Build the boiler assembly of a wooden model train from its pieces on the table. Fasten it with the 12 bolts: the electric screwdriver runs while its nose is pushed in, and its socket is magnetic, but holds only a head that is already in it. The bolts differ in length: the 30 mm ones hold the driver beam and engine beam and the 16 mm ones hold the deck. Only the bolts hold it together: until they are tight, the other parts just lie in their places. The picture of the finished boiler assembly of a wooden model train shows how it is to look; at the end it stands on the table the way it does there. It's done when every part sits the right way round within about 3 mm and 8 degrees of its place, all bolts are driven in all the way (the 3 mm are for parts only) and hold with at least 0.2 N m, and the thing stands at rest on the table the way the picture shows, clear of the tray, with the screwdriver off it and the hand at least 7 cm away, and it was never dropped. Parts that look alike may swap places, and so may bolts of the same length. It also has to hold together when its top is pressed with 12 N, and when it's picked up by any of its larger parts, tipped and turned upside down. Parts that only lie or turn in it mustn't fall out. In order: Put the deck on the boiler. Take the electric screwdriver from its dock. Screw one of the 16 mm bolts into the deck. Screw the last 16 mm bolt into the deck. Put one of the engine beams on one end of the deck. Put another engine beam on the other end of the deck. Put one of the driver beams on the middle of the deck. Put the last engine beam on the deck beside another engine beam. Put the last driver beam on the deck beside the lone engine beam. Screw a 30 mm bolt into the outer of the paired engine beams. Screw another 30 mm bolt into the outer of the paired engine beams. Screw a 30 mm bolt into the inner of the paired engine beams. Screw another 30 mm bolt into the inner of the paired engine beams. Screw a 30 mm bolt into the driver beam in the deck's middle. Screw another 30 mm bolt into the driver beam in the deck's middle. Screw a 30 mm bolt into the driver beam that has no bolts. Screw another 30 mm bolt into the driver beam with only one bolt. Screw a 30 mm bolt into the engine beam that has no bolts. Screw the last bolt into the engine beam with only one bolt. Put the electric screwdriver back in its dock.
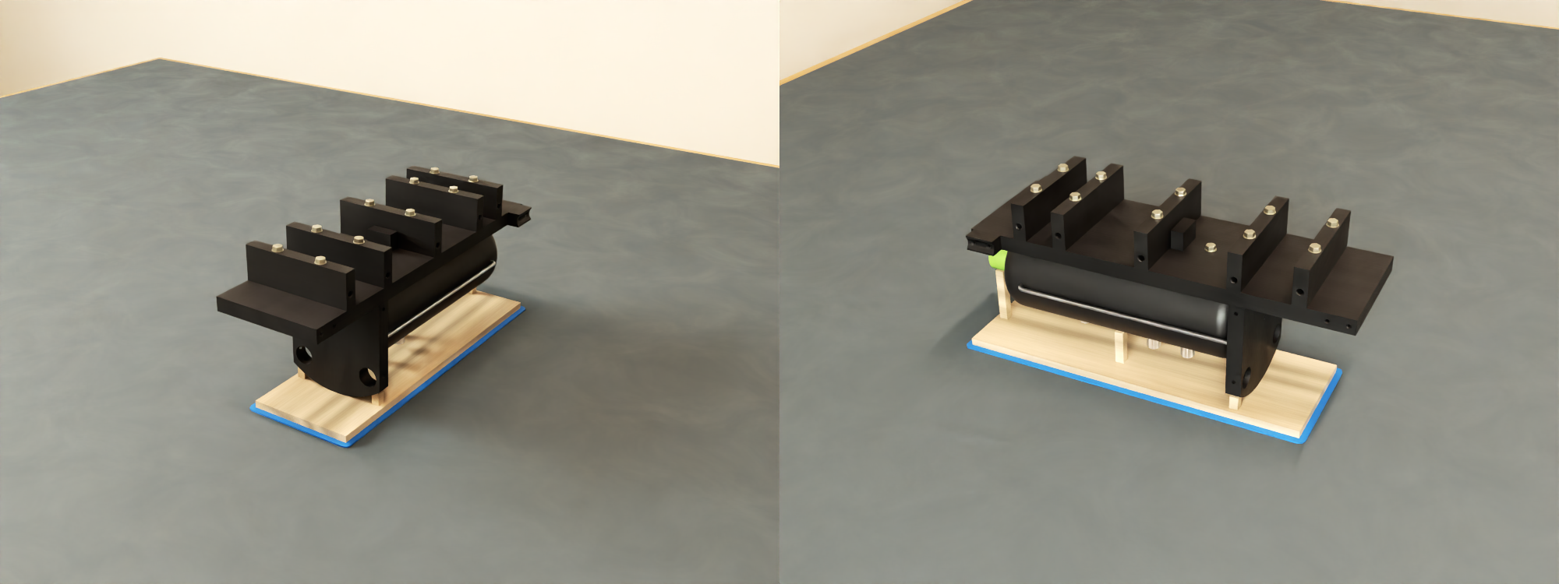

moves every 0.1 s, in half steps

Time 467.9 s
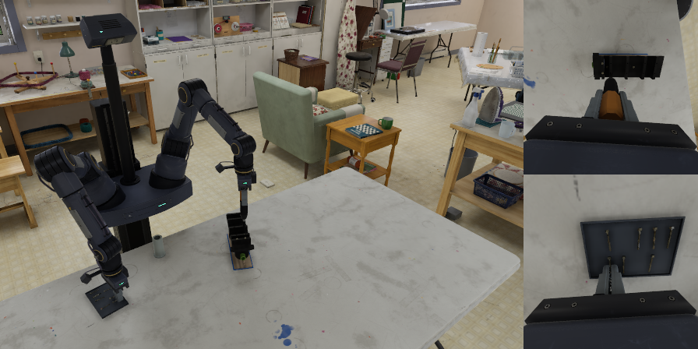C529 R370766498500600500430500571002e337639516 L480701556500600500490500599028e430612610

hold
L499498502
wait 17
R499496502 L501500502
R501490502 L501502502
R504482499501508496500 L499506502
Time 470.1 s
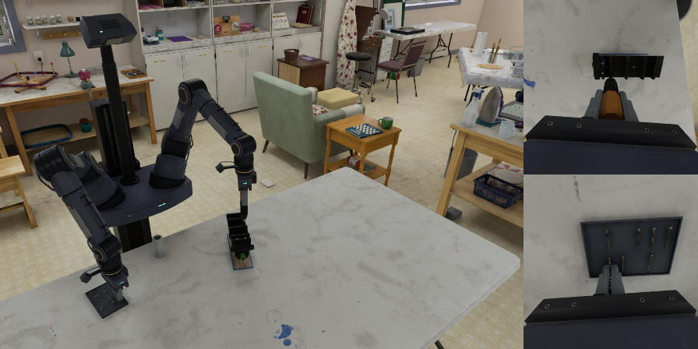C529 R370765498500600500430500571002e336638516 L480701556500600500490500599028e431612609

R509476495502518491500 L498508501
R518472491504532486500 L498508501
R530470487506544484500
R541470482509554481500
